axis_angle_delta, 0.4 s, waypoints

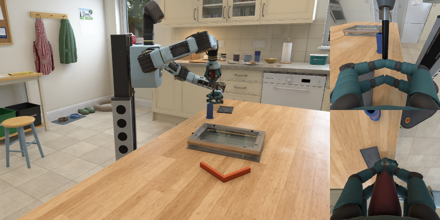R 450 114 211, 8 20 -98, -88 47 2, 7, tips 19 -12 129, 19 11 129, -19 11 128, -19 -12 129. L 461 138 63, -37 -90 -25, -93 38 0, 0, tips 19 4 108, 19 -4 108, -19 -5 108, -19 5 108. Base. Camera 198 -1501 485, -4 96 -28, 100 3 -1

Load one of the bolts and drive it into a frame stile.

right position: 0.0 0.0 0.0; rotation: 0.09 0.24 -0.97 20.3; gripper: 0.0; thumb: -0.2 1.0 -0.4; index: 0.3 -1.9 -1.1; middle: 0.3 -1.8 -0.9; ring: 0.3 1.9 -1.0
left position: 0.0 0.0 0.0; rotation: -0.11 -0.92 -0.39 0.1; gripper: 0.0; thumb: 0.0 -0.8 -0.6; index: 0.0 1.2 -1.0; middle: 0.0 1.2 -1.0; ring: 0.0 -1.2 -1.0
base: 0.0 0.0 0.0
